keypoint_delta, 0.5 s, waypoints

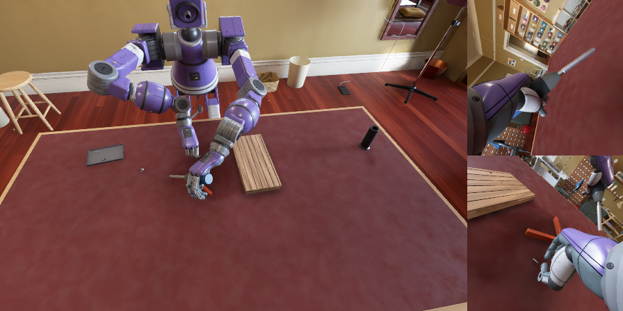R -162 771 726, 0 100 0, 33 0 -94, 2, tips 18 35 107, 18 59 108, 7 44 74, -10 40 66. L -90 648 439, 4 86 -52, 82 27 51, 0, tips 19 -67 115, 22 -75 125, 5 -43 121, -13 -61 121. Base. Camera 789, 1 73 68, 100 -2 0

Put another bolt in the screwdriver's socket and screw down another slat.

R516522500501500496499500504t500501499i500500500m500500500r500500500 L501497500499502501499502501t502473478i499510499m500506497 B500500500
